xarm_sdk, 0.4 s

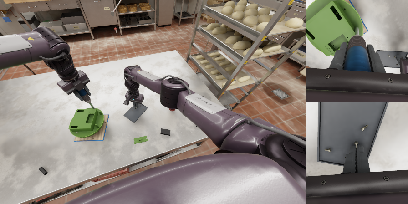R 601 -55 15, 0 0 -100, 58 81 -1, 2. L 594 195 227, 0 0 -100, 58 -82 0, 34. Base. Head -18 53. Camera 127 -22 678, 57 -19 -80, -31 -95 0
right.set_servo_cartesian([601.4, -55.0, 15.0, -179.7, -0.1, 144.6])
right.set_gripper_position(12)
left.set_servo_cartesian([594.4, 194.8, 227.0, -179.7, 0.0, 35.3])
left.set_gripper_position(264)
base.move(0.0, 0.0, 0.0)
head.move(-18.1, 53.0)

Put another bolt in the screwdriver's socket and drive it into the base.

right.set_servo_cartesian([600.3, -55.8, 13.5, -179.6, -0.1, 144.6])
right.set_gripper_position(1)
left.set_servo_cartesian([594.4, 194.5, 220.1, -179.7, -0.2, 35.3])
left.set_gripper_position(3)
